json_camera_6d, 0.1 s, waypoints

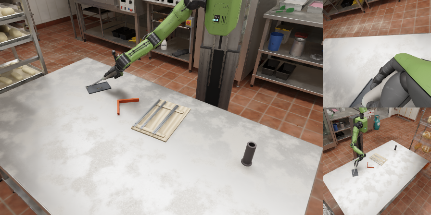R -344 -205 1555, -82 41 38, 39 -8 92, 21, tips 16 22 124, 23 57 125, 6 59 125, -11 43 56. Base. Camera 845, 0 -81 -59
{"arm": {"position": [-0.344, -0.205, 1.555], "rotation": [-0.413, -0.906, 0.091, 0.386, -0.084, 0.919], "gripper": 0.021, "thumb": [0.016, 0.022, 0.124], "index": [0.023, 0.057, 0.125], "middle": [0.006, 0.059, 0.125], "ring": [-0.011, 0.043, 0.056]}, "base": [0.000, 0.000, 0.000]}

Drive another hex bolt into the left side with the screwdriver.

{"arm": {"position": [-0.343, -0.207, 1.551], "rotation": [-0.370, -0.920, 0.125, 0.400, -0.037, 0.916], "gripper": 0.006, "thumb": [0.017, 0.041, 0.119], "index": [0.022, 0.050, 0.123], "middle": [0.006, 0.049, 0.120], "ring": [-0.010, 0.042, 0.056]}, "base": [0.000, 0.000, -0.001]}
